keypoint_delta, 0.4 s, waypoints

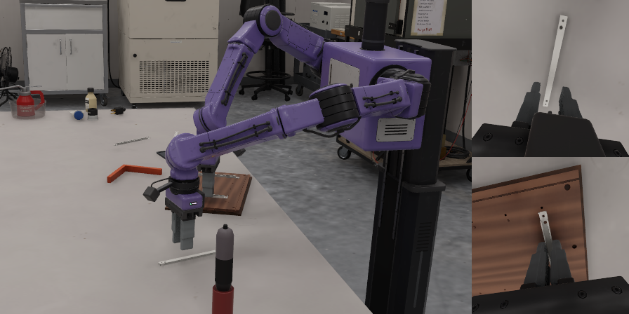R -55 625 1699, 0 100 0, -13 0 -99, 9. L -99 617 1347, -1 100 0, 50 0 -86, 31. Base. Camera 667, 1 29 96, 100 -4 0

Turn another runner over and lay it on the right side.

R506507500499501491502501509 L500500500498500504502500496
